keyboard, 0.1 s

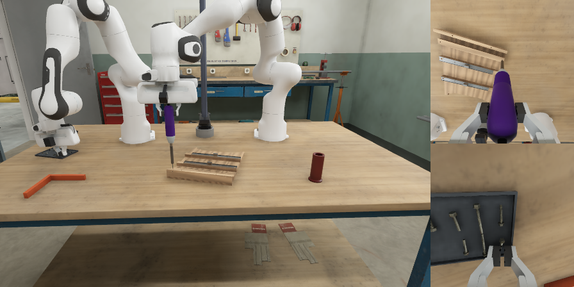R -677 405 1031, 13 99 -5, 96 -13 -25, 5. L -162 190 865, 0 100 0, -100 0 -4, 34. Camera 1186, 0 33 94, 100 0 0

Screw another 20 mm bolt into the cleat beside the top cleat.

R> z3 L> f1 x34
